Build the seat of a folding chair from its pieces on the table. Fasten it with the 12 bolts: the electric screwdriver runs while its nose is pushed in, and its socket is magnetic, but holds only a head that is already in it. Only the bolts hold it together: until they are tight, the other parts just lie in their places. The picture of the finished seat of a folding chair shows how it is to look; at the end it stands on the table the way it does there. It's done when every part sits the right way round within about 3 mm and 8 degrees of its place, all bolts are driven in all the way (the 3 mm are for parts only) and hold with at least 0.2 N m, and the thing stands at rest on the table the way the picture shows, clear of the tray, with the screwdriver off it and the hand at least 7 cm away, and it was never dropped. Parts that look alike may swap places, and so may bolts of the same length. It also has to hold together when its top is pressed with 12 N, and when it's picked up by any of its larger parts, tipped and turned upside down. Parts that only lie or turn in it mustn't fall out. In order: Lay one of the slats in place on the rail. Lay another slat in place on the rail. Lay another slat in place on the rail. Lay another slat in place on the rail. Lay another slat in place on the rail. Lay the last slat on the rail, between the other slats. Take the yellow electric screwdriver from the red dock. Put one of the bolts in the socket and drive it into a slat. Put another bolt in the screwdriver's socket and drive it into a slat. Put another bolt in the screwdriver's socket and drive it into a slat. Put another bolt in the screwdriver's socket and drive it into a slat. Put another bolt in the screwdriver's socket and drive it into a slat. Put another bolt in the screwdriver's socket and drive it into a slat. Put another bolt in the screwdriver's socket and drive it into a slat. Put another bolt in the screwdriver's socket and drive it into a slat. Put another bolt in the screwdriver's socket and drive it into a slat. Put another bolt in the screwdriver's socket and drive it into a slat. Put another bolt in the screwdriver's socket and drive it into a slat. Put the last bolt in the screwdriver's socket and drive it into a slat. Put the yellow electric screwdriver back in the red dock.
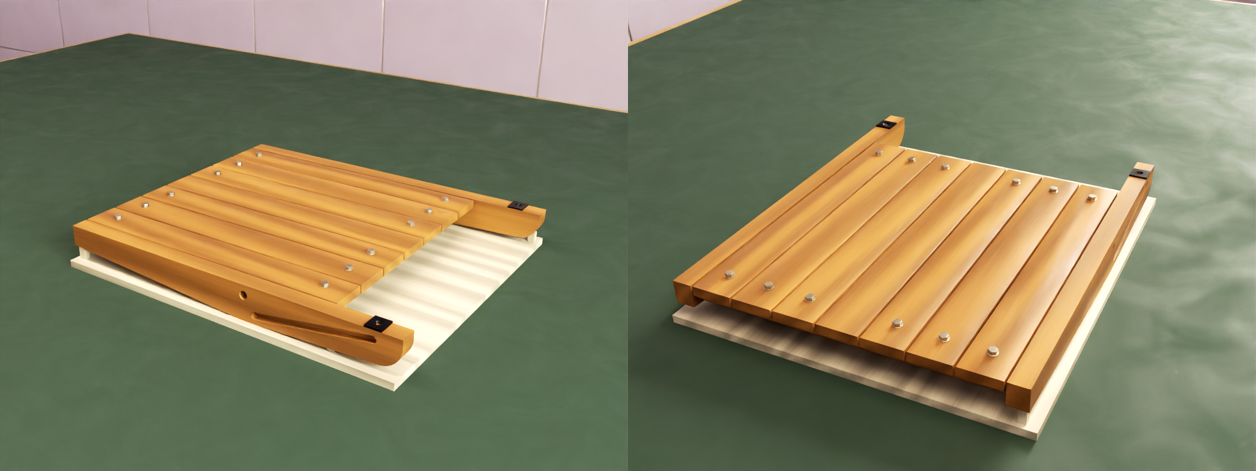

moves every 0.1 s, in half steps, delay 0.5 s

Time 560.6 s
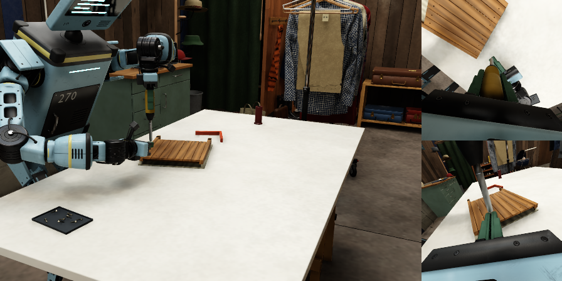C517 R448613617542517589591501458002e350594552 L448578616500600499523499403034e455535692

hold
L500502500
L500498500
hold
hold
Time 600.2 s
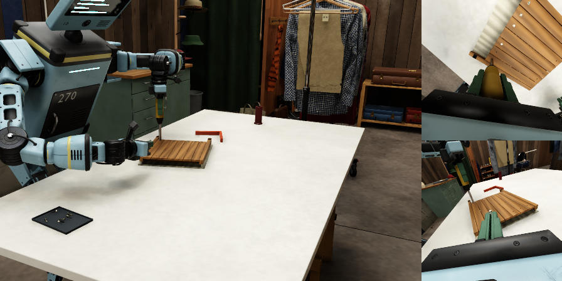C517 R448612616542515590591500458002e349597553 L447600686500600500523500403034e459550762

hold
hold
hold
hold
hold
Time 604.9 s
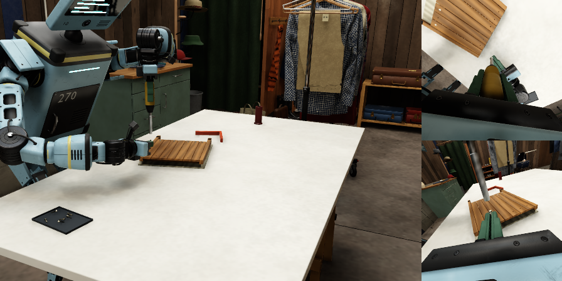C517 R448612616542515590591500458002e349596553 L448572616500600500523500403034e454532691

R500498500 L497510500
L499510502
L500508500
L500510500
L500512500
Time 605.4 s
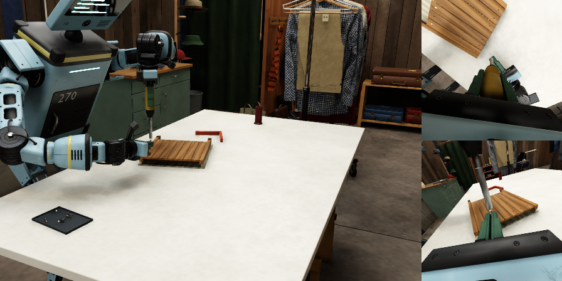C517 R448612616542515590591500458002e349596553 L448576616500600500523500403034e455535691

L499512502
L499512502
L500512500
L501512498
L500510497
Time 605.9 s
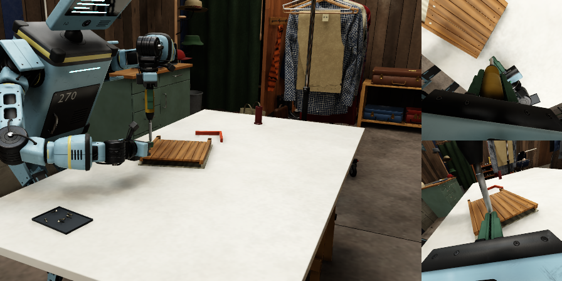C517 R448613616542516590591501458002e349596553 L447578616500600500523500403034e455536692

hold
hold
hold
L500504500
L500498500
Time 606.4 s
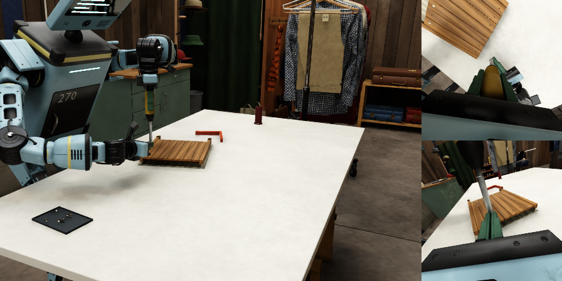C517 R448613616542516589591501458002e349596553 L447579616500600500523500403034e455537691

L500496500
hold
hold
R500498500500500500500
hold
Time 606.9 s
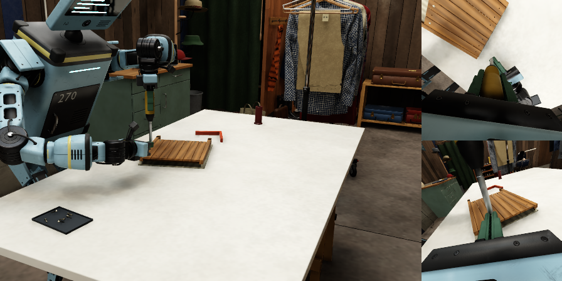C517 R448613616542516590591500458002e349596553 L448578616500600500523500403034e455536691

hold
hold
hold
hold
hold
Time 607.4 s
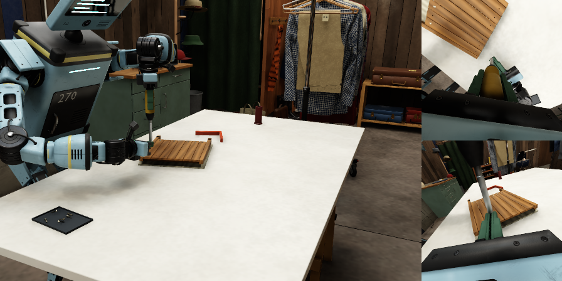C517 R448613616542516590591500458002e349596553 L448578616500600500523500403034e455536692

hold
hold
hold
hold
R499498502
hold
hold
R500498500501500498514
R500498500501500498513
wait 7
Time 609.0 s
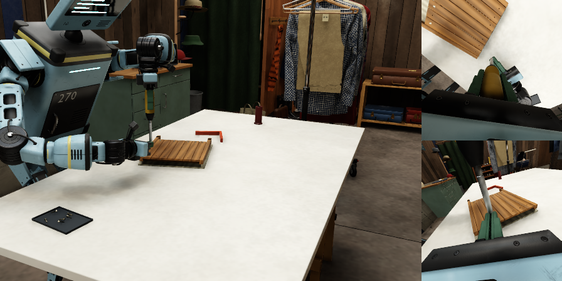C517 R448613616542516590591500458008e349596553 L448578616500600500523500403034e455536692

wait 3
L500488500
L500470500
R496498492 L500464517
R488496473 L505480551e520486547
R479498452490498497500e478482479 L510500577
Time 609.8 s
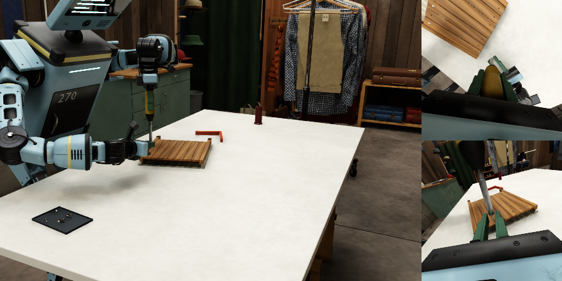C517 R448612616542515590591500458015e349596553 L448579616500600500523500403034e455537692

R473502435471494488500 L511514588e534510585
R467514428458490483500 L509524592
R464508421451488479500 L509514592
R459522422449486482500 L508520593
R459522422450482483500 L509518594
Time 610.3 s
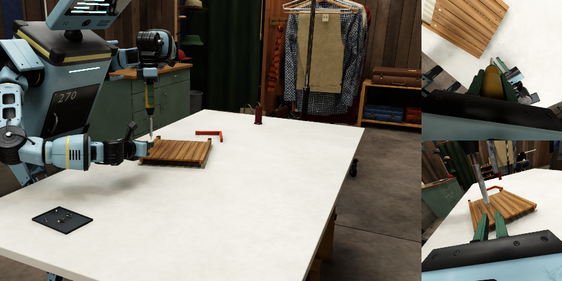C517 R446612612542516589591499458015e346593551 L448573623501600499523499403034e458534700

R459520422452478484503 L511518593e507510595
R457518418451476486500 L511518593
R457514413452476487495e477458480 L511518593
R462514414454474488500 L512520594
R465516414453470490500 L510520590
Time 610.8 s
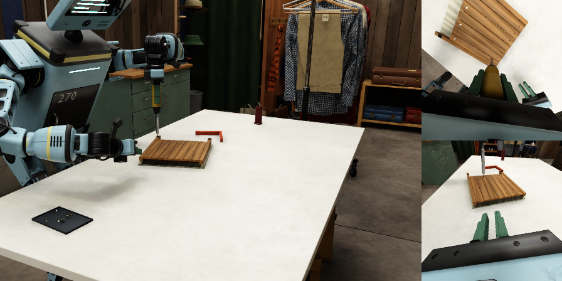C517 R435616590537548579592467477015e338583542 L451580650500600499523499403034e465539725

R463518413453468493500 L507518580
R463516413456466495500 L505514561
R460516413457466498500 L504510538
R460516413457464501503 L503504520
R461518416459462502500
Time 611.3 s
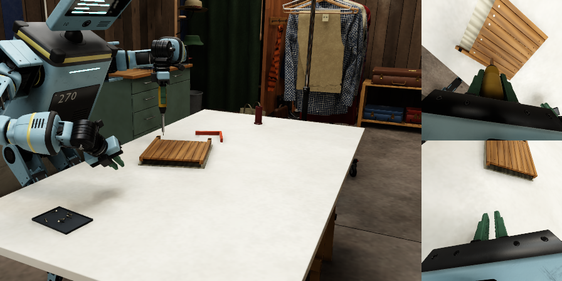C517 R425620569529573562588454513013e332574538 L454585673500600499523499403034e462544751

R463518415460462503494e495480496
R462516414461462506500
R461510419462462507500
R463508430468464509500
R470504443476472509500
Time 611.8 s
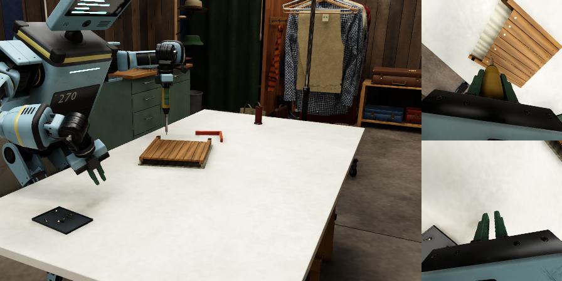C517 R415625545516592535574466558016e329569536 L455588685500600499523499403034e459546761

R479502462482482507500
R488500479489490504500
hold
hold
hold
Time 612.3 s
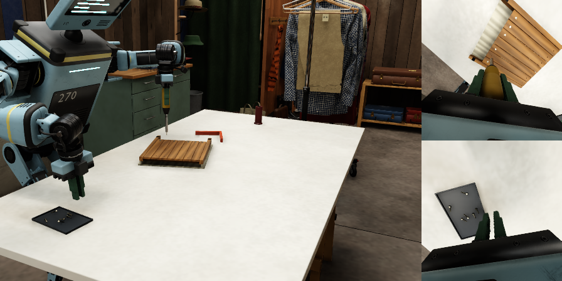C517 R405628524503600506549493587010e328566535 L455588685500600500523500403034e459545761

hold
hold
hold
hold
hold
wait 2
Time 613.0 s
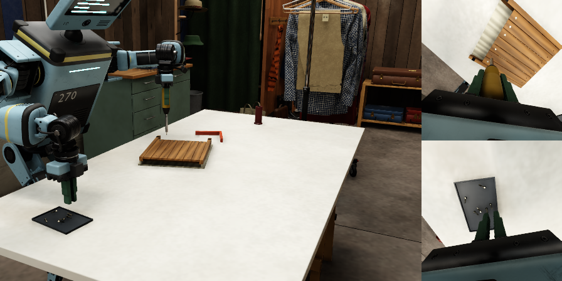C517 R402628520500600500544500590010e327565535 L455588685500600500523500403034e459545761

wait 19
R500500500501500498500
R493512502505500496500
R485524506512498494500
R482534507516496492500
R481538506516498492500
R486532505512498494500
R493522502
R499514502
R499510502
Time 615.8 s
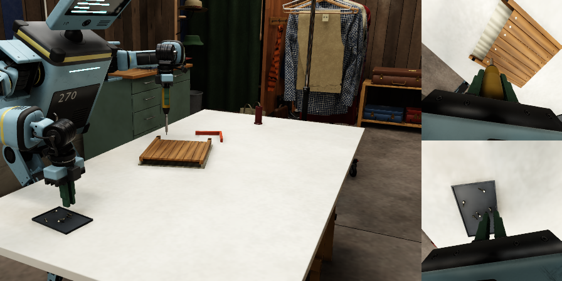C517 R400633521504600507542492590010e324566536 L455588685500600500523499403034e459545761

hold
hold
R498502499500500500497
hold
hold
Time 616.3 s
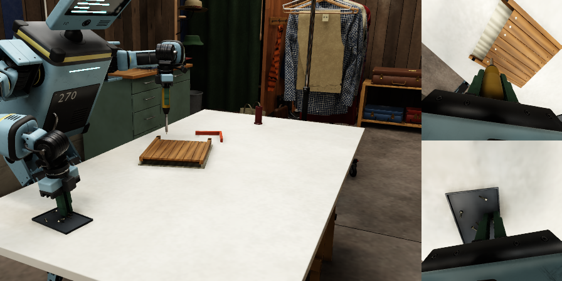C517 R398638522506599512541486590010e322568536 L455588685500600500523500403034e459545761

hold
R499502502502500501497
R492502501
R486502499
R480502497
R477502498
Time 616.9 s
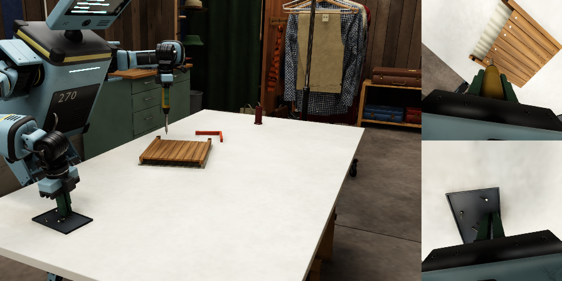C517 R398638522506599512541486590006e322568536 L455588685500600500523500403034e459545761

R480502497
R482502497
R490502497499500502500
R496502499499500502504
hold
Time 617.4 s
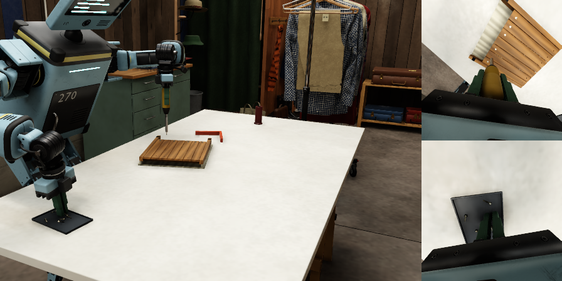C517 R394638521506599513541486590006e319567536 L455588685500600500523500403034e459545761

R498500499
R500492497
R500478497
R512462497490500503500
R523452492481500508500
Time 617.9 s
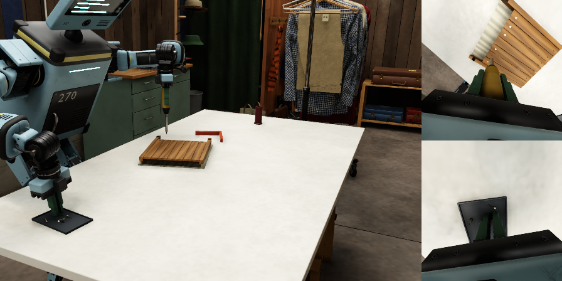C517 R392638521506599513541486590010e317566536 L455588685500600500523500403034e459545761

R523460492481500508500
R516474492488500506500e518490496
R508488496495500504500
hold
hold
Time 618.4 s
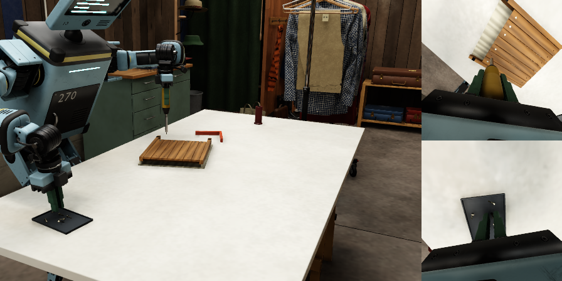C517 R394631520503600506541494591010e319565535 L455588685500600500523500403034e459545761

hold
R500500500
hold
hold
hold
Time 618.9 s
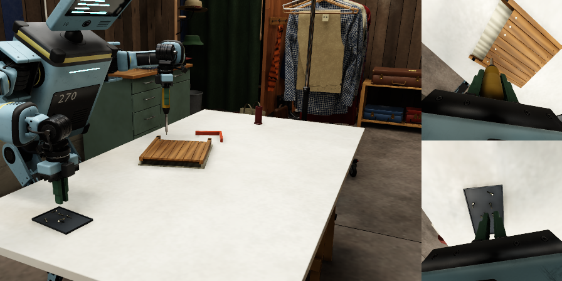C517 R397628519500600500542500591010e322563535 L455588685500600500523500403034e459546761

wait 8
R499510502 L502506501
R499524502500496500500 L503518502
R502536501500494500500 L503522502
R503542500498494499500 L503522502e498504506
R500538500500496500500 L502518501
R500526500500498500500 L499512502
R499516502 L497508500
R497510500 L498508499
R498506499 L498508499
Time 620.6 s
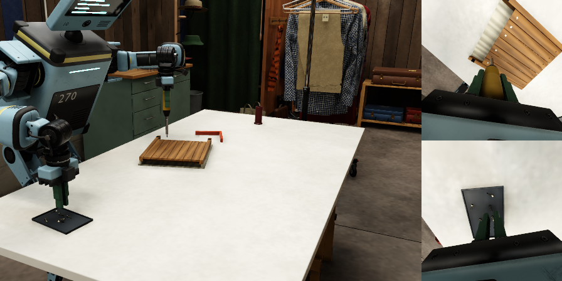C517 R397635519500600500538500592010e322566535 L456593685500600500523500403034e459547762

L500508500
L500510500
L500510500
hold
L500504500
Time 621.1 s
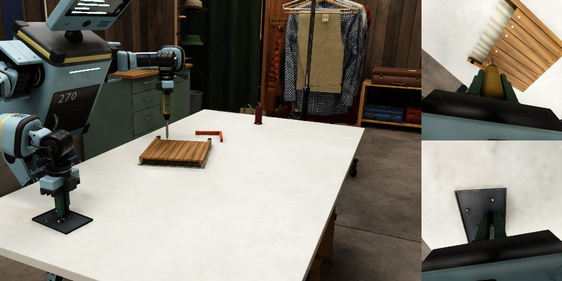C517 R397639520500600500538500593010e323567536 L455595685501600500523500403034e459548762

hold
hold
hold
L498498499
hold
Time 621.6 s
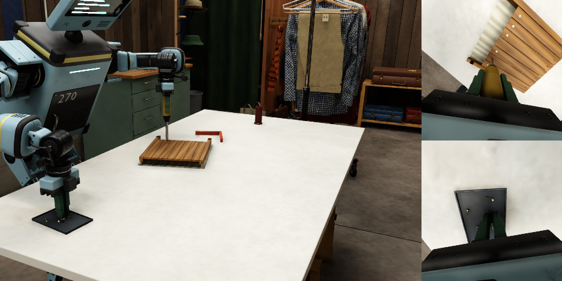C517 R397639520500600500538500593010e323567536 L455597685500600499523499403034e459549762

L500498497
hold
L500498500
hold
hold
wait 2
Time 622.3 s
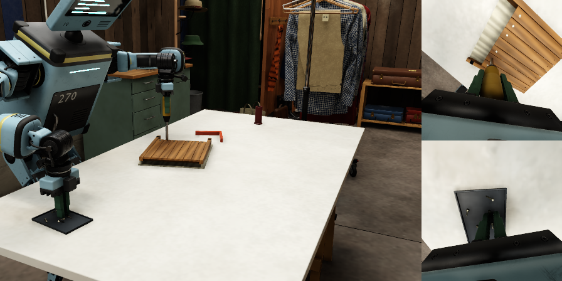C517 R397639520500600500538500593010e323567536 L455597685500600500523500403034e459549762

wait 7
R498502499500500500490
L501502498
L500506497
L500510500
L500512500
L500512500
hold
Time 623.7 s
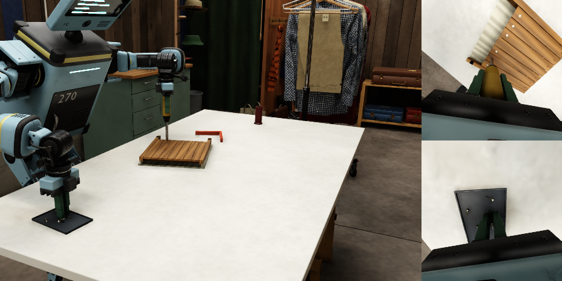C517 R396639519500600500538500593002e323567536 L455597685500600500523499403034e459549762

hold
R500498500
R500480500
R500460503501502498500 L500508500
R509452514505506496500
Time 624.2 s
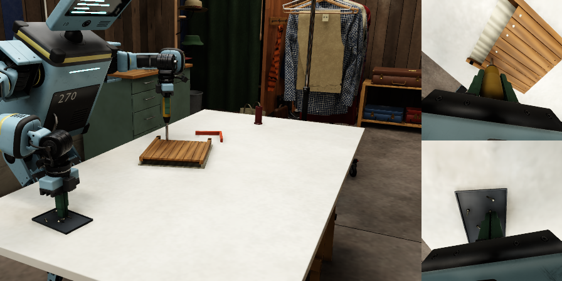C517 R396639519500600500538500593002e323567536 L455598685500600500523500403034e459550762

R518458529512514497500
R528472543518520496500
R532484554522526494500 L503510500
R533490559523528492500
R533490559525526494500
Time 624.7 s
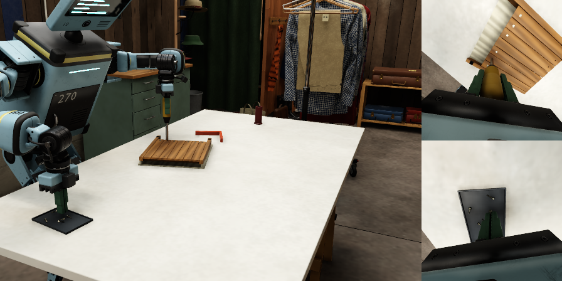C517 R397632521501600502540498592002e321565535 L455598685500600500523500403034e459550762

R531492558526526495500e509502502 L500508500
R531496558525526496500
R534494558525526496500 L500510500
R536494559526526499500
R534490558527526500500
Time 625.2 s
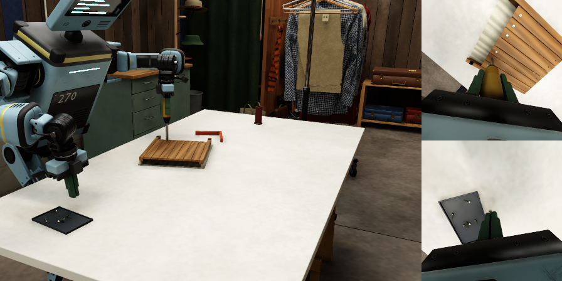C517 R404627533508598518557481580002e324566535 L455599685500600500523500403034e459550762

R532492561527524500500 L498508499
R530492560527524500500
R531488558529524502500
R531488558529522504500
R529492559529522504500e513512502 L501510498
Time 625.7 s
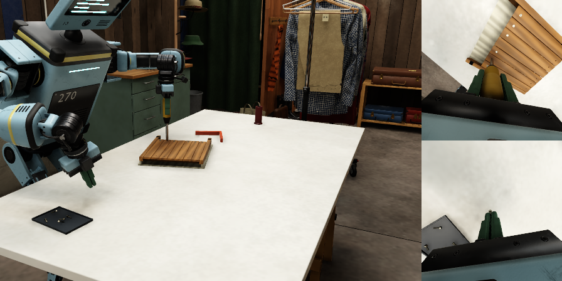C517 R414625551518590539575461554002e327569536 L455599685500600500523500403034e459550762

R529494559529520504500 L500510500
R527492555530520507500
R528490556530520507500
R529492559531520508500
R531490558531518508500
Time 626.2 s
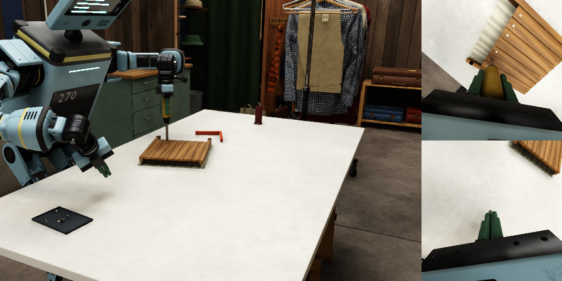C517 R421622566526579555584454528002e330573537 L455599685501600500523500403034e459550762

R533488557531516508500
R534486555530516510500
R535486553532514511500
R534488555532514511500e526522515 L500510500
R532488554532514511500
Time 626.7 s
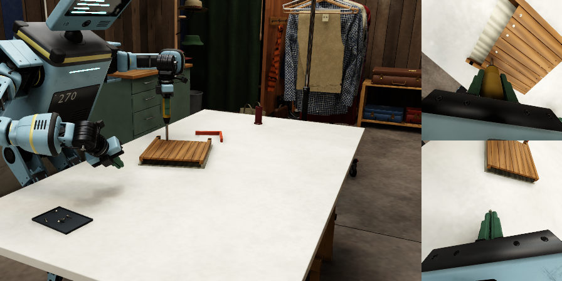C517 R429620581532564570590456498002e335579540 L455599685501600500523500403034e459550762

R529488554533512512500
R528490556533510512500 L500510500
R527492558533508512500
R527492555532508514500 L500510500
R524492548529506512500
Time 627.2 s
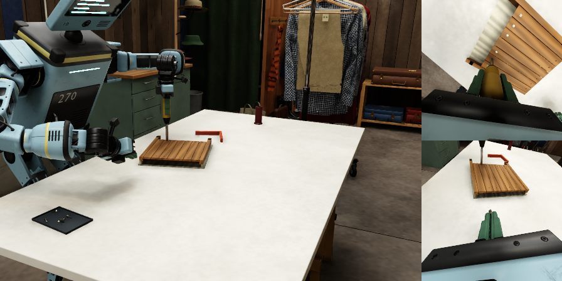C517 R438616596538545581592470474002e341585544 L455599685500600500523500403034e459550762

R521492538523506510500
R515496526517504508500
R512496514509502504500
R505498506504500501500 L500508500
hold
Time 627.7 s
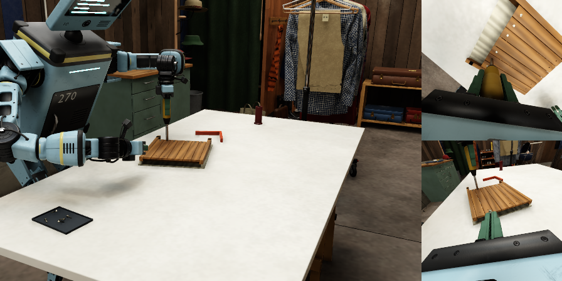C517 R446613613541522589591493460002e347594551 L455600685500600500523500403034e459550762

hold
hold
hold
hold
hold
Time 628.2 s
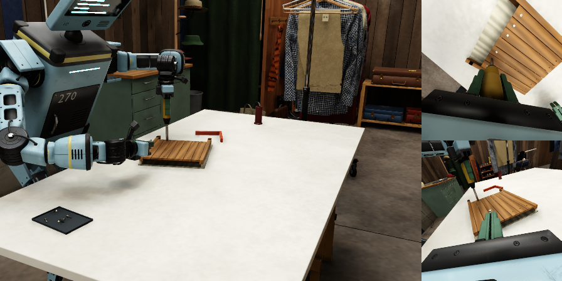C517 R448612617541515590591500458002e349597553 L455600685500600500523500403034e459550762

hold
hold
L500506500
L500500500500496500500
L500492500500494500500
L500490500500490500500
L499488502500488500500
L497488500
R500500500 L498494499500498500500
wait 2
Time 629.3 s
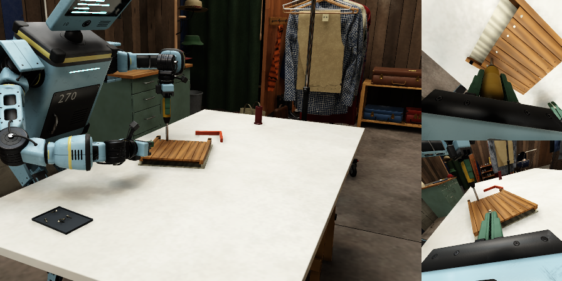C517 R448613617541515590591500458002e349597553 L455598685500600500528500404034e459550762

hold
hold
hold
hold
hold
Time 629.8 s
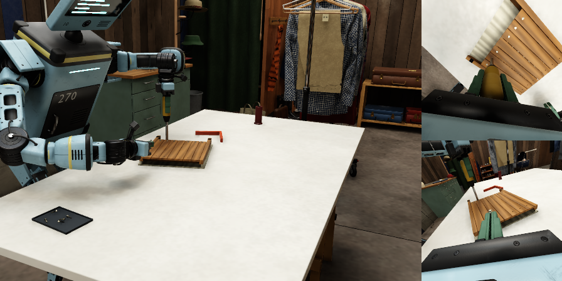C517 R448613617541515590591500458002e350597553 L455597685500600500530500405034e459549762

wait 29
L500496500
L502478501
L501460498
L500462483
L497476463e513484462
L493480440500502500500
L490478420
L487472410500504500500
L489464407e515474404
Re502498491 L489464407498502499500
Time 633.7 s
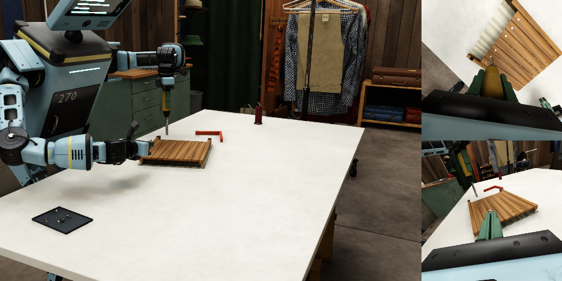C517 R448612617542515590591500458002e349597554 L455590680500600500530500405034e460546758

L489464407498504499500
L488464406
L488468406500502500500
L491468406500504500500
L492468404e474474408
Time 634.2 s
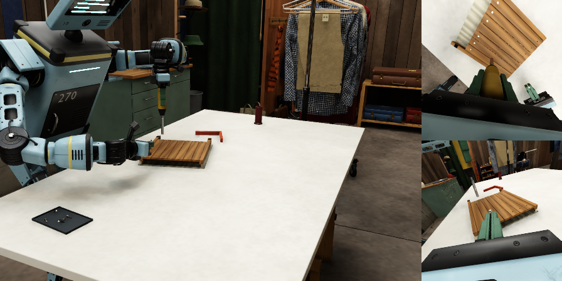C517 R448613617541515590591500458002e350597553 L452583658500600500528500404034e465541733

L491466406498502499500
L490468410498502499500
L493484430
L496498452498502499500
L500508477
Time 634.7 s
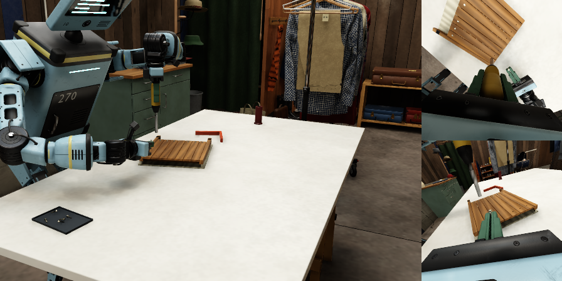C517 R448613617541515590591500458002e350596553 L450574632500600500525500403034e461535707

L501512496
L502514501
L502516501
L499516502
L500516503
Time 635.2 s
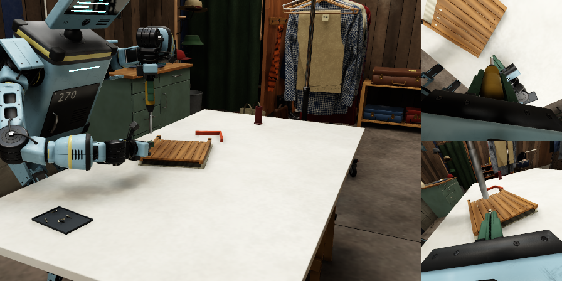C517 R448613616541515590591500458002e350595553 L448571615500600500523500403034e454533691

R500498500 L502512501
L500510500e500500500
Re500506497 L498508499
L500508500e502502501
L499512502
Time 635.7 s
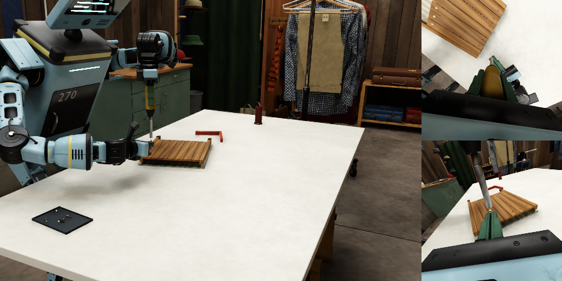C517 R448613617541515590591500458002e350595553 L448576616500600499523499403034e455535692

L499506502
L499514502
L500514500
hold
L500512500
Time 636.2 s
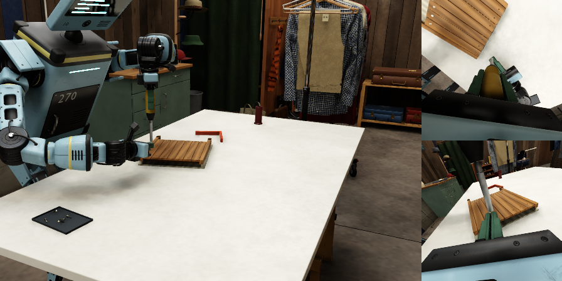C517 R448613616541516590591500458002e350596553 L448578616501600499523499403034e455536692

hold
hold
hold
hold
L500502500
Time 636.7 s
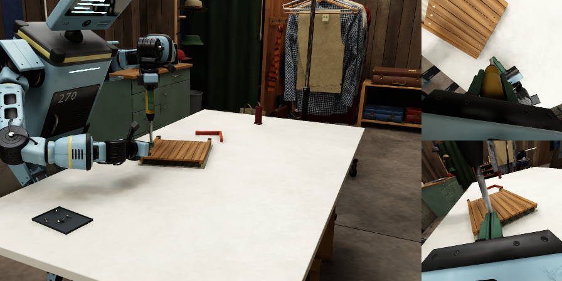C517 R448613616542516589591500458002e350596553 L448579616500600500523500403034e455537692

L500498500
L500498500
hold
hold
hold
